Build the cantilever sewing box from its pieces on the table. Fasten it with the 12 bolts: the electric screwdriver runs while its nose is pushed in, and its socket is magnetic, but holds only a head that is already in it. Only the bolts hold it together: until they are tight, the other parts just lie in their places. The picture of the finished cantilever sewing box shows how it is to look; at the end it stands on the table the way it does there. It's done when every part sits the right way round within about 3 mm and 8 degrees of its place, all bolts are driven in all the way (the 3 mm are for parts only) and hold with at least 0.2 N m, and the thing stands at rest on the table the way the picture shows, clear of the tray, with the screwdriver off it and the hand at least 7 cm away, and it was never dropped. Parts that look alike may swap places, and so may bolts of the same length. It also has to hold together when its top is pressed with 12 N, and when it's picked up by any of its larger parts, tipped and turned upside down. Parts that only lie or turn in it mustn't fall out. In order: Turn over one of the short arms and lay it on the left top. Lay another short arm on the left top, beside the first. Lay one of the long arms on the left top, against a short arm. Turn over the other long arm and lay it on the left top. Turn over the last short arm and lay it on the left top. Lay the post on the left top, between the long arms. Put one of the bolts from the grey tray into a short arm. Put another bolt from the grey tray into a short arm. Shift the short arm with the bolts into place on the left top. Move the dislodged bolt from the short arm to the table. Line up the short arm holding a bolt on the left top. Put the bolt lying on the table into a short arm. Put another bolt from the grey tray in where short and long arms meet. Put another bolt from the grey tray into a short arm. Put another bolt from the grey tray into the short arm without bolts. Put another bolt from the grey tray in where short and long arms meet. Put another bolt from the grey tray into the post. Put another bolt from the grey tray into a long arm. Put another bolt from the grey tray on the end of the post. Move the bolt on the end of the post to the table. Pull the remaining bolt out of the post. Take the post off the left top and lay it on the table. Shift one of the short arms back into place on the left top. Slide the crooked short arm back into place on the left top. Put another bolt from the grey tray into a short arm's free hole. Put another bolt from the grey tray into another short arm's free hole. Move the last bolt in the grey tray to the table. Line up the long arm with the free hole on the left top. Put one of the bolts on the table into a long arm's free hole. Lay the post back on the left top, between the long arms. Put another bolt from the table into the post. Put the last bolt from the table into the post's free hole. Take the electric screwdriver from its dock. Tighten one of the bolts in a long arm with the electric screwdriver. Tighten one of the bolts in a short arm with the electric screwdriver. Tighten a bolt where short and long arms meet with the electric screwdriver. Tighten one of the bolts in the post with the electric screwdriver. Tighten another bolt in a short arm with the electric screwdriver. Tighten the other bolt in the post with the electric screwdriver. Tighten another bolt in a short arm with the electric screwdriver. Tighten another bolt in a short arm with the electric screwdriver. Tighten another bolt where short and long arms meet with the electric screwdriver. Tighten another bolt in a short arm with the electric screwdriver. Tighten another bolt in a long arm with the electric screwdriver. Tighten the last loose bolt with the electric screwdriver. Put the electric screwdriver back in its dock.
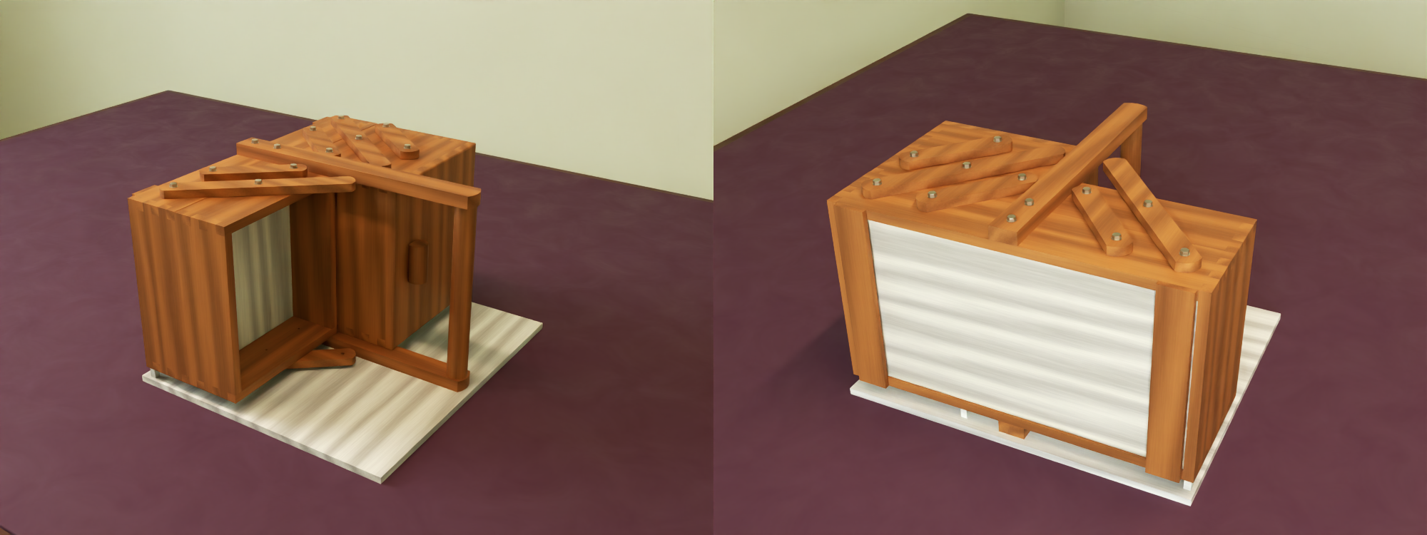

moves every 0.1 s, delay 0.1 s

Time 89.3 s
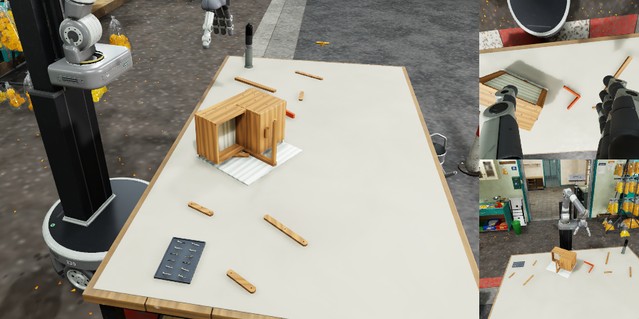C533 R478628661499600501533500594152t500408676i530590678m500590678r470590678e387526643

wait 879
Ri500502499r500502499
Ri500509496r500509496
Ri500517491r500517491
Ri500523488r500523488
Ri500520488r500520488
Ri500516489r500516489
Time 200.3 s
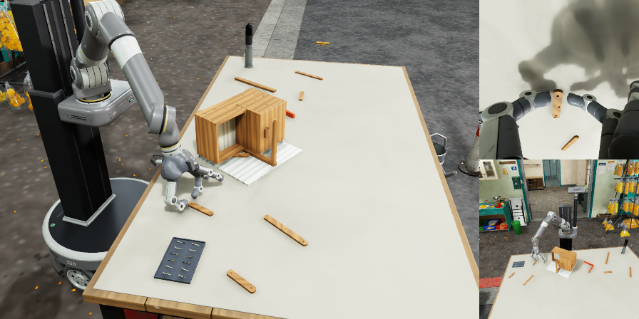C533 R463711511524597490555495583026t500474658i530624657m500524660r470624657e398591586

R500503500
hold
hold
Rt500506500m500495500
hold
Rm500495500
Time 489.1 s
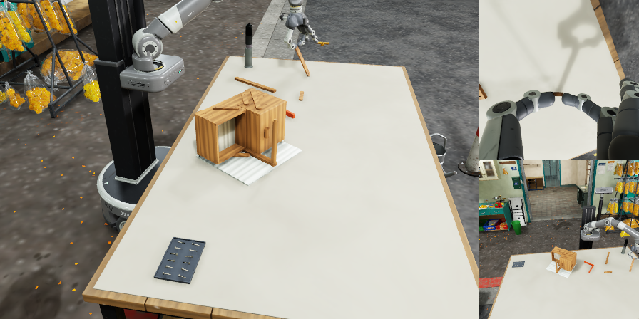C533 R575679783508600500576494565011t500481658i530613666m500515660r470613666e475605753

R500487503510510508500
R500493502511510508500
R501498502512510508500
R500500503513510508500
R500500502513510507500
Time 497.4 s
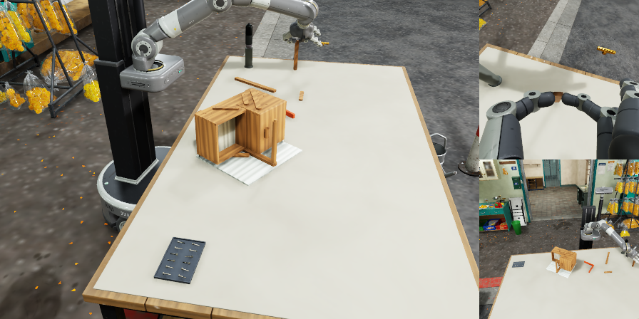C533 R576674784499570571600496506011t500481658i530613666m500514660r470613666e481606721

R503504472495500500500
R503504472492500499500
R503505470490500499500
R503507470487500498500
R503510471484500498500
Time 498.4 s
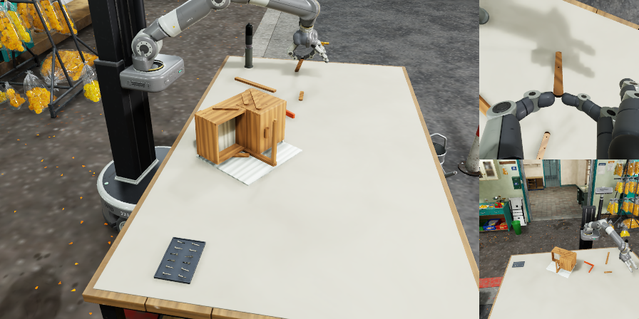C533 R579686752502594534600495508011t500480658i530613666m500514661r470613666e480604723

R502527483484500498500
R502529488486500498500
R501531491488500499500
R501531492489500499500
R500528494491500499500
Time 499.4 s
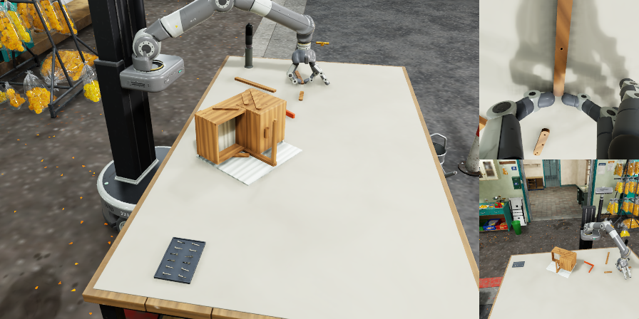C533 R580712742505600501599495510011t500480658i530613666m500514660r470613666e483610734

hold
hold
hold
Re500500496
hold
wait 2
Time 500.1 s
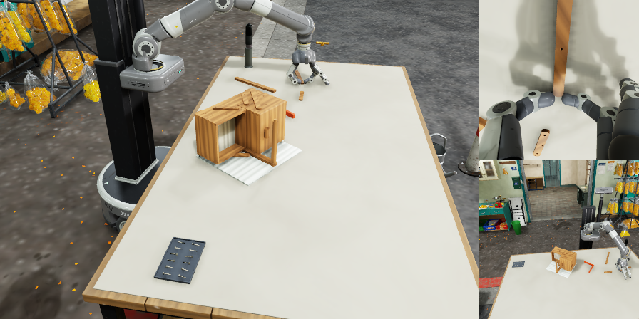C533 R580712742505600501599495510011t500480658i530613666m500514660r470613666e483611733

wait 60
Rm500498499
Rt500501500m500499500
Rt500499500m500501500
Rt500497500m500502500
Rt500496500m500504500
Rt500495500i500503498m500507500r500503498
Rt500497500i500507495r500507495
Ri500508493r500509493
Ri500507494r500508494
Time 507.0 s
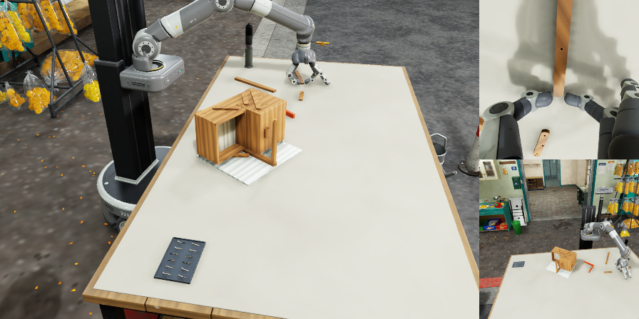C533 R580712742505600501599495510021t500476658i530616664m500520661r470616664e483611733

Ri500504496
Ri500503497r500503497
Ri500503497
R499499501
R499498505i500503497r500501499
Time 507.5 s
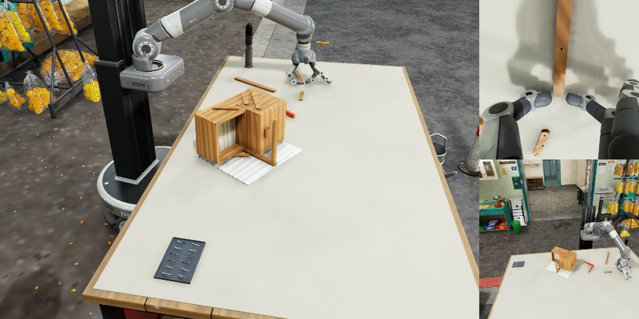C533 R580712742505600501599495510023t500475658i530618663m500522661r470623658e483611733

R499498511500500499500i500503497
R499499517500500498500
R498499522500500498500i500505496
R498499525500501498500i500506495
R497500525500501498500
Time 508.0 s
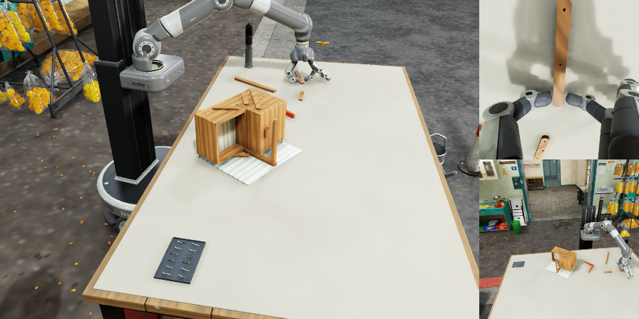C533 R580711749507600501599493510023t500475658i530616665m500522661r470624657e482609736

R497500524500500498500i500505496
R498500521500500498500i500505496
R499502516500500498500i500505496
R499503509i500503497
hold
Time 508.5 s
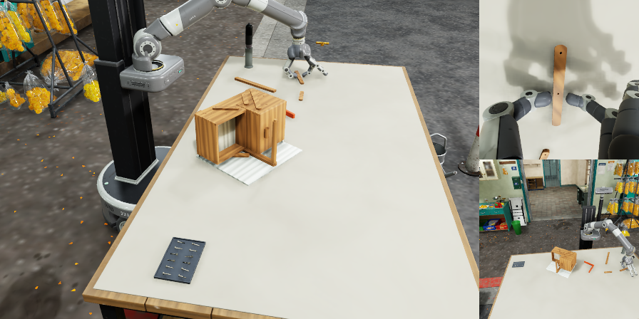C533 R579712761511599501599489509023t500475658i530622659m500522661r470624657e480608742

R500501501i500502498
hold
Rt500504500m500495499
Rt500505500m500494499
hold
Rt500504500m500495500
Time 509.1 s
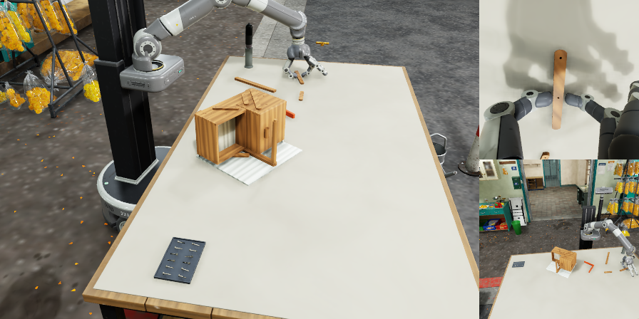C533 R579712763511599501599489509018t500478658i530625657m500519660r470624657e480608743

Rt500503500m500495500
Rt500498500m500500501
Rt500500499i500497502m500498498r500498502
Ri500493506m500497498r500494505
Rt500503499i500493506m500496498r500493506
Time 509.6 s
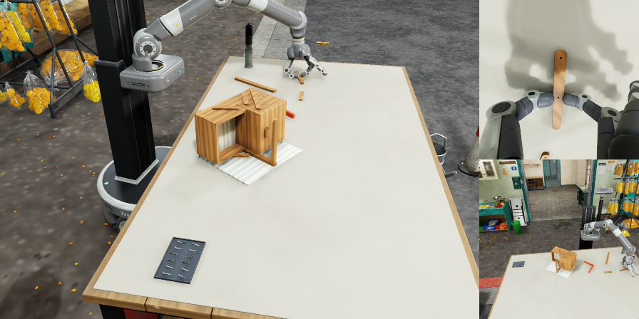C533 R579712763511599501599489509013t500480658i530623658m500515660r470624658e480608743

Ri500493506r500492506
Rt500502499i500492506r500492506
Rr500492506
R500499500i500495503r500493505
R500496500i500496503
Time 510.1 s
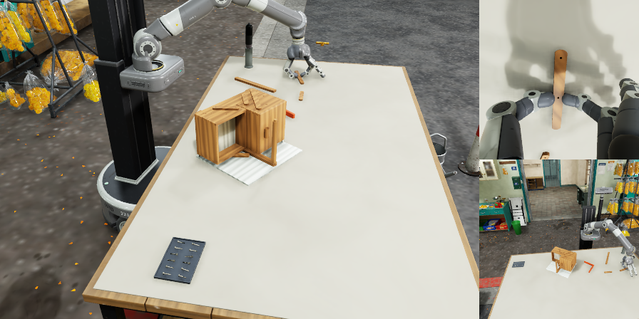C533 R579712763511599501599489509011t500480658i530612667m500515659r470612667e480608743

R500493499i500496502
R500489499
R500487500
R500488500
R500491500
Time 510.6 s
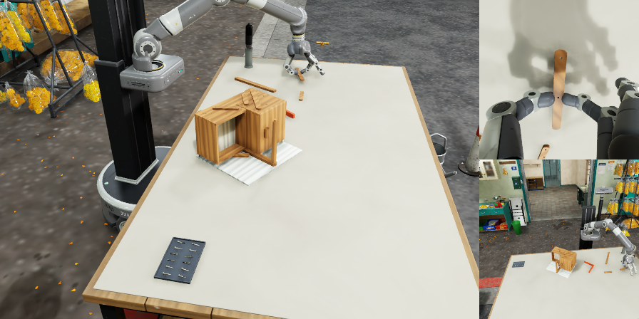C533 R579707762511599501599489509011t500480658i530608669m500515660r470609669e479606742

R500495500
hold
Rr500499501
R500499500
hold
hold
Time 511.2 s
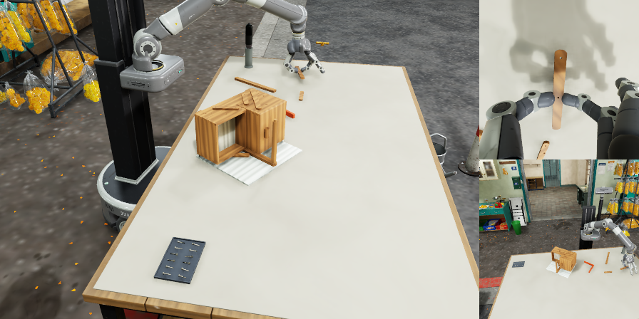C533 R579705762511599501599489509011t500480658i530608669m500515660r470608669e478605742

hold
Rr500500499
hold
hold
Rr500501500
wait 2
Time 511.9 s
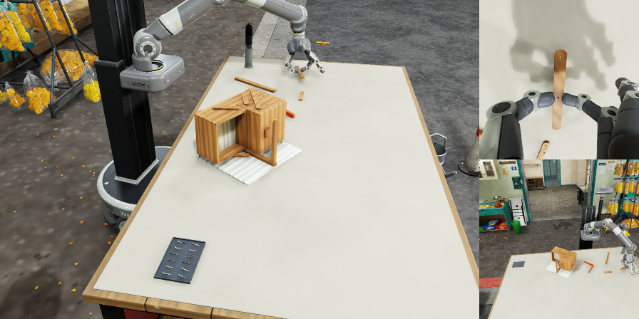C533 R579705762511599501599489509011t500480658i530608669m500515660r470609669e478605742

hold
Rr500499500
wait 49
R499499498500502500500
R498497495500504500500
R495495491500507500500
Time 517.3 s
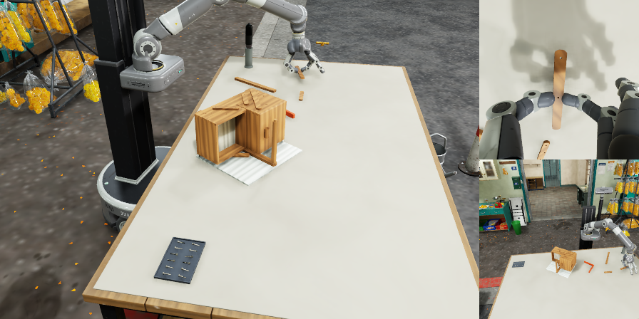C533 R578705762511599501599489507011t500480658i530608669m500515660r470608669e478605742

R493493486500511501500
R491490481500514501500
R490488477500516501500
R489488477501517501500
R490489478501517502500
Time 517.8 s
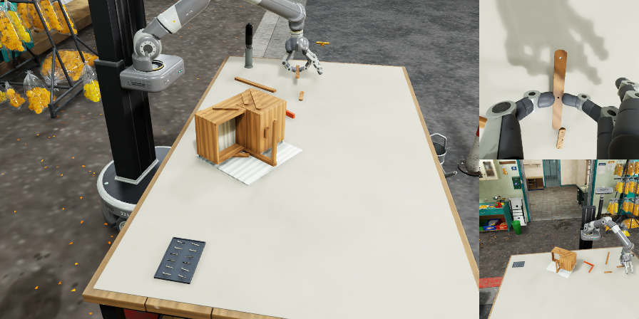C533 R575701753510599499598489485011t500480658i530608669m500515660r470608669e474599741

R490490477500517502500
R489490476500517502500
R489489476500517501500
R489489476500518501500
R489489477500518502500
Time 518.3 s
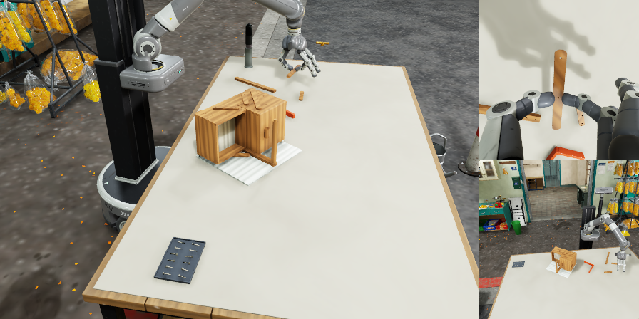C533 R569695740508600497588492453011t500480658i530608669m500515660r470608669e470593738

R489489476501517502500
R489489476501517501500
R488488476501517501500
R489488477500517501500
R489488476500517501500
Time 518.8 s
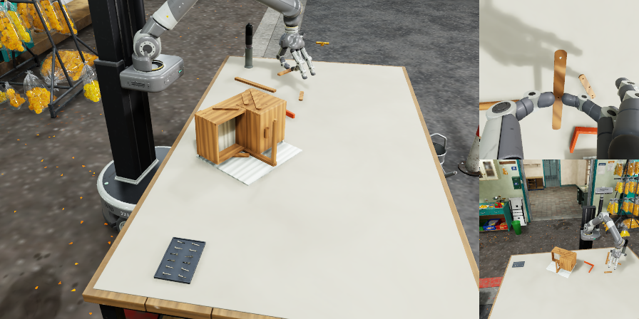C533 R562688726504600497567495426011t500480658i530608669m500515660r470608669e465588735

R489488476501518501500
R490489477501518501500
R490490477501517501500
R489490477501517501500
R489489476501517501500
